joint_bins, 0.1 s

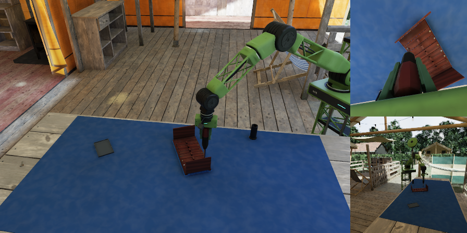R joints -2 58 69 2 51 125, 1067 39 188, 2 2 -100, 83 -56 0, 34. Torso joints 727. Base. Camera 1643 1026 1097, -32 -77 -56, -92 40 -3

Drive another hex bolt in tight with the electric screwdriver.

129 132 115 128 136 127 3 128 128 128 128
